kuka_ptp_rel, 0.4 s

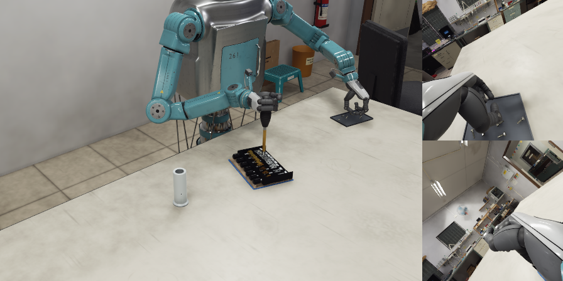R joints 9 27 -36 128 -61 -54 161, 512 -165 229, 86 50 10, 49 -87 6, 0, tips 36 63 102, 19 34 72, 5 33 71. L joints 22 57 -29 113 37 -59 55, 490 307 31, -1 -24 -97, -98 -19 5, 3, tips 17 -34 106, 18 -60 108, 6 -44 74. Torso joints 260. Base. Camera 1350 -1232 823, -65 58 -48, 67 75 0

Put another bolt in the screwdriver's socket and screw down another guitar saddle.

R: PTP_REL {A1 -0.05, A2 -0.14, A3 -0.10, A4 -0.21, A5 -0.30, A6 0.07, A7 0.17}
L: PTP_REL {A1 0.51, A2 -0.59, A3 -1.10, A4 -1.16, A5 -1.60, A6 -0.96, A7 -1.11}
L: GRIP(2.3)
